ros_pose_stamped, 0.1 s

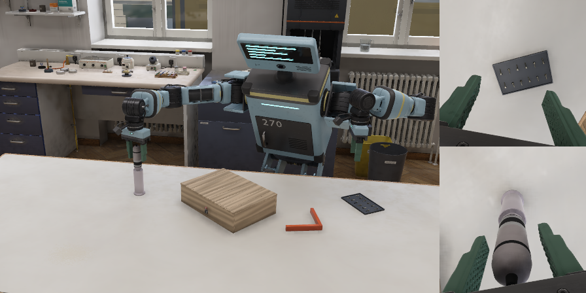R 642 -439 925, -1 0 -100, -8 -100 0, 56. L 398 372 994, -1 0 -100, -94 -34 1, 70. Base. Camera 2055 584 1643, -84 -39 -37, -42 91 1
right_pose: {position: {x: 0.6418, y: -0.4387, z: 0.9247}, orientation: {x: -0.999, y: 0.040, z: 0.003, w: 0.001}}
right_gripper: {position: 0.0564}
left_pose: {position: {x: 0.3981, y: 0.3716, z: 0.9941}, orientation: {x: 0.819, y: -0.573, z: -0.004, w: 0.003}}
left_gripper: {position: 0.0697}
base: {forward: 0.0000, left: 0.0000, turn_left: 0.000}

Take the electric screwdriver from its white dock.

right_pose: {position: {x: 0.6419, y: -0.4383, z: 0.9147}, orientation: {x: -0.999, y: 0.040, z: 0.002, w: 0.001}}
left_pose: {position: {x: 0.3980, y: 0.3716, z: 0.9941}, orientation: {x: 0.819, y: -0.573, z: -0.004, w: 0.003}}
